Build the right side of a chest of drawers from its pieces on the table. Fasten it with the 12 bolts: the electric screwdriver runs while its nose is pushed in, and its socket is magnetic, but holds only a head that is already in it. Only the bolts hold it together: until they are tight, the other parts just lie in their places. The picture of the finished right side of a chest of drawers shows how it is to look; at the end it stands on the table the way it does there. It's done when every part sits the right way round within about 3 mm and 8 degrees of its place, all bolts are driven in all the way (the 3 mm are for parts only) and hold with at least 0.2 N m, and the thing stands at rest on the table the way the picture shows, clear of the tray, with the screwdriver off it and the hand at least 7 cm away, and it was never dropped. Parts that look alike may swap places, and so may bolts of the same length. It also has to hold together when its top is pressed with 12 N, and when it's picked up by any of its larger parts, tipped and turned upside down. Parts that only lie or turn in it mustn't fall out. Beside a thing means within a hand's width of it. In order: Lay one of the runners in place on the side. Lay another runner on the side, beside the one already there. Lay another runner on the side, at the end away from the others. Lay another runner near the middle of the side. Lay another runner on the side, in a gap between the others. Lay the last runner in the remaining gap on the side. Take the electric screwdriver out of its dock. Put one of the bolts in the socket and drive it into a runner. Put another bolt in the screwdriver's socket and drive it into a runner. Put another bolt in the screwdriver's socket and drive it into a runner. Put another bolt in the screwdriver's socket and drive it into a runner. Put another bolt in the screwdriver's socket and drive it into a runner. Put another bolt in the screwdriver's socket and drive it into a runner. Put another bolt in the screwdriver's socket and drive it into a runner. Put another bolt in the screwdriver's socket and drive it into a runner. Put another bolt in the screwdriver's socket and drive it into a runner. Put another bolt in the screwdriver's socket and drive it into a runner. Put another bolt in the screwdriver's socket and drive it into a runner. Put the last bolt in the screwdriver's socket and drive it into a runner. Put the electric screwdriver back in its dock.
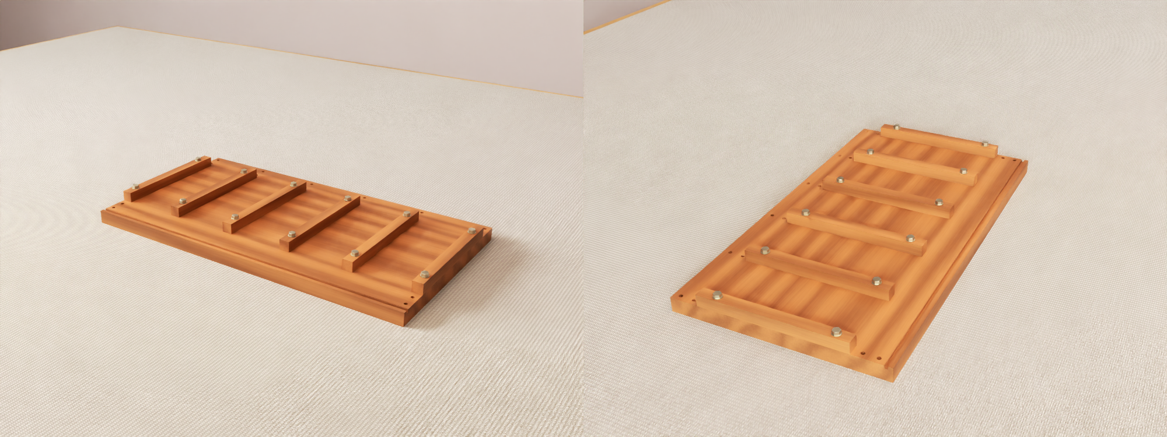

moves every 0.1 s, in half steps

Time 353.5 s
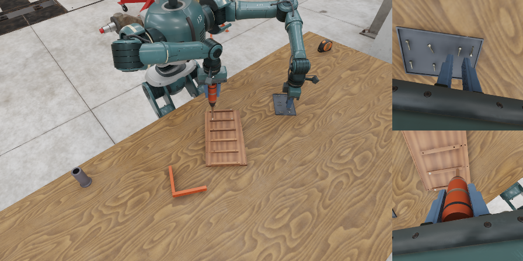C550 R502670439497600500400497494036e441592401 L593707455502600501483502401017e590623525

hold
R500500500
R501500502
hold
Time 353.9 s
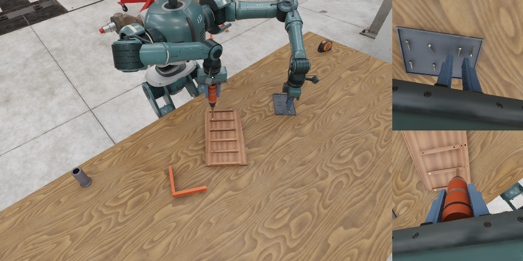C550 R503671439497600500400497494036e442593401 L593707455502600501483502401017e590623525

R498500501
R498502501
R498502501
R501502502
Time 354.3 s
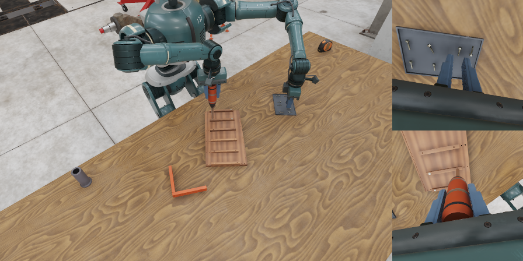C550 R502672439497600500400497494036e442593401 L593707455502600501483502401017e590623525

R501504502
hold
R500502500
R500502500
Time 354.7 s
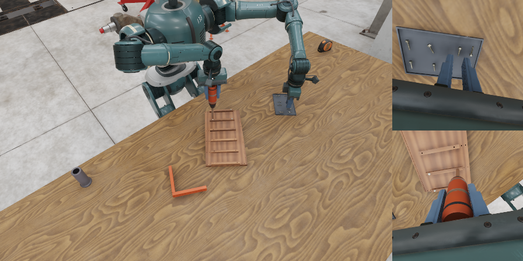C550 R502673439497600500400497494036e442593401 L593707455502600501483502401017e590623525

R500502500
R500500500
R500500500
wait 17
R500502500
hold
R500506500
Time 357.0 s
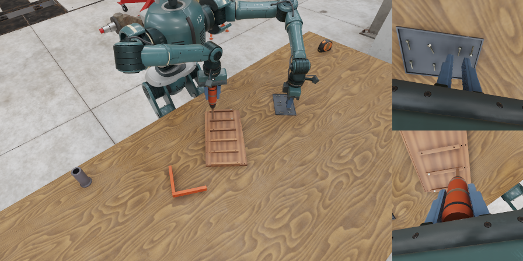C550 R503673439497600500400497494036e443594401 L593707455502600501483502401017e590623525

R501508497
R500508500
R500508500
R500510500
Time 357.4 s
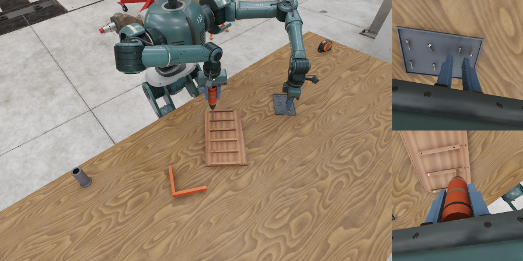C550 R503674439497600500400497494036e443594401 L593707455503600501483502401017e590623525

hold
hold
hold
R500508500
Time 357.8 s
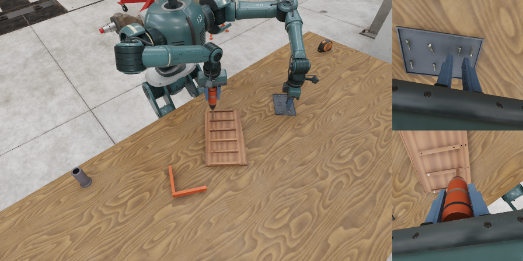C550 R503674439497600500400497494036e443594401 L593707455503600501483502401017e590623525

hold
R499508498
R499508498
hold
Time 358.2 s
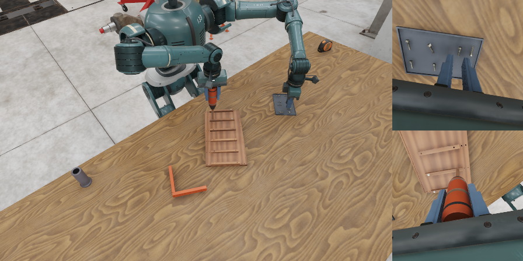C550 R503674439497600500400497494036e443594401 L593707455503600501483502401017e590623525

hold
hold
R498508501
hold
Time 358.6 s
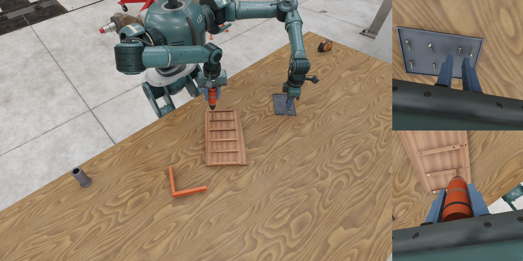C550 R502675439497600500400497494036e443594401 L593707455503600501483502401017e590623525

hold
hold
hold
hold
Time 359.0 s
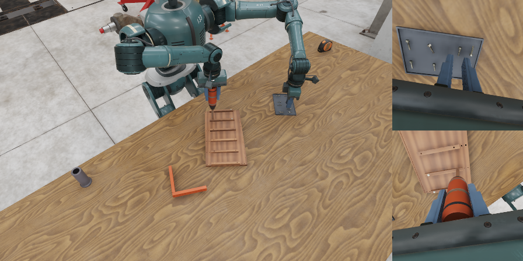C550 R502675439497600500400497494036e443594401 L593707455503600501483502401017e590623525

R498508501
hold
hold
R500508500
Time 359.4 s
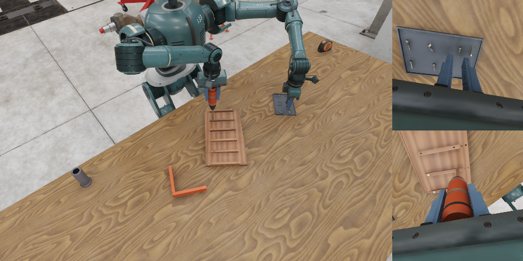C550 R502675439497600499400497494036e443594401 L593707455503600501483502401017e590623525

R500510500
hold
L500500500500500500493
L500504500
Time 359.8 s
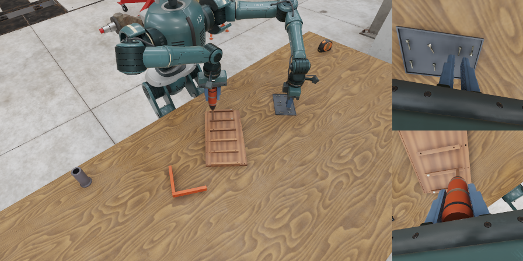C550 R503675439497600500400497494036e443594401 L593707455503600501483502401009e590623525

R498508501502500499500 L502508499500498500500
L502514499500496500500
R499508498 L501518497500496500500
L500520500
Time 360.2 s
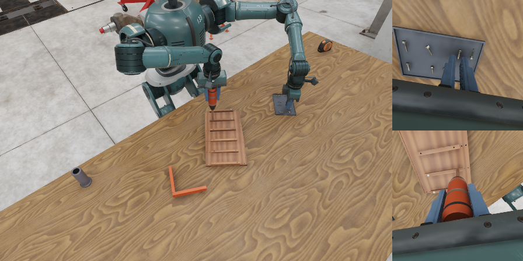C550 R502675439497600500400497494036e443595401 L593709455503600501485502401009e590624525

L500518500500498500500
L499514498
R500508500 L501512497
L502510499
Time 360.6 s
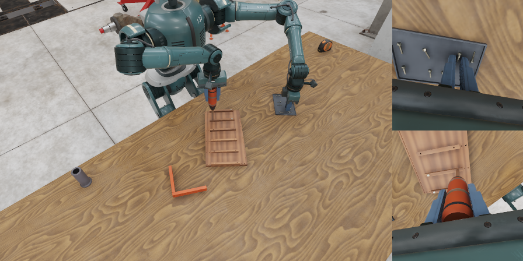C550 R502675439497600500400497494036e443595401 L593713455502600501486502401009e590626524

L500506500
L500504500
hold
L500504500500500500491
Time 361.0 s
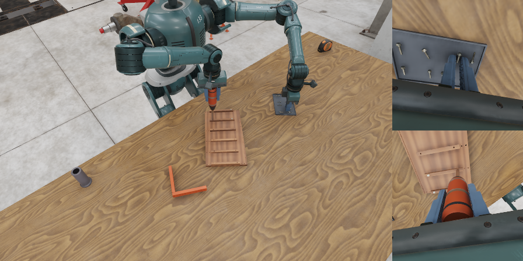C550 R502675439497600500400497494036e443595401 L593713455503600501486501401009e590626524

hold
hold
hold
hold
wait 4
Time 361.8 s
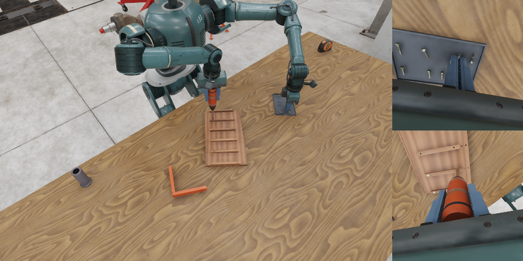C550 R502675439497600500400497494036e443595401 L593713455503600501486501401002e590626524

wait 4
R500504500 L501498502
L501490502
R496500498502500496500 L499474498498502501500
R492496495506500494500 L495460496498506504500
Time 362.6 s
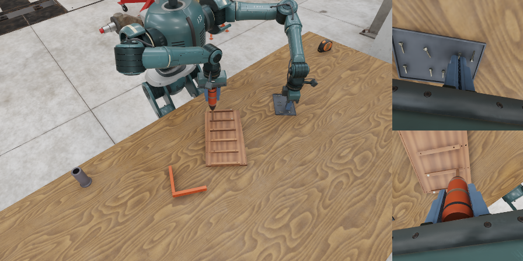C550 R502675439498600500400498494036e442595400 L593710455502600501486501401002e590625525

R487496489510500489500 L488458496496516505500
R482500485513500483500 L485464495492526507500
R477502481517500478500 L476476496490538511500
R476504480519500477500e406534484 L468486494485546514500
